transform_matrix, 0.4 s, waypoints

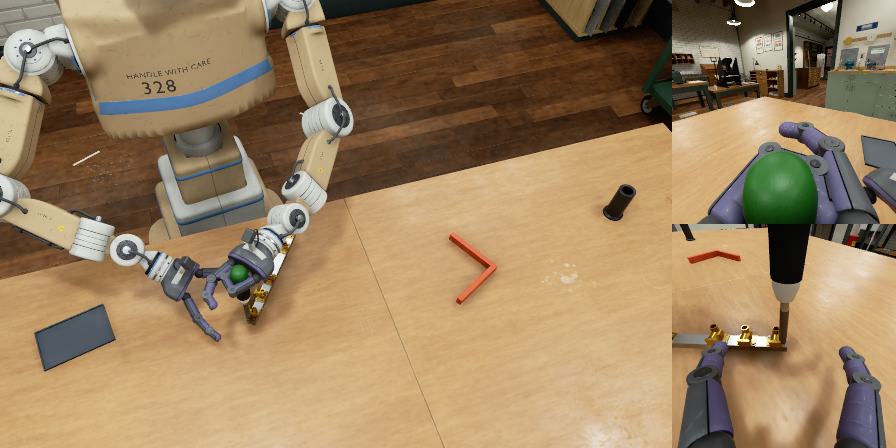R 543 -74 52, 59 66 -47, 75 -66 0, 126, tips 0 -75 146, 0 74 146. L 610 -105 189, 56 -83 0, -83 -56 0, 0, tips 0 2 139, 0 17 61. Base. Camera 1153 -101 1131, -54 24 -81, 39 92 1
right matrix: 0.310 0.749 0.586 0.543 0.353 -0.663 0.660 -0.074 0.883 0.002 -0.469 0.052; gripper: 0.126; thumb: 0.000 -0.075 0.146; index: 0.000 0.074 0.146
left matrix: 0.004 -0.830 0.557 0.610 0.000 -0.557 -0.830 -0.105 1.000 0.003 -0.002 0.189; gripper: 0.000; thumb: 0.000 0.002 0.139; index: 0.000 0.017 0.061
base: 0.000 0.000 0.000

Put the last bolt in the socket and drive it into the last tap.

right matrix: 0.309 0.749 0.587 0.543 0.354 -0.663 0.660 -0.074 0.883 0.004 -0.469 0.052
left matrix: 0.006 -0.830 0.557 0.610 -0.005 -0.557 -0.830 -0.105 1.000 0.003 -0.008 0.185; thumb: 0.000 -0.003 0.138; index: -0.004 -0.012 0.022
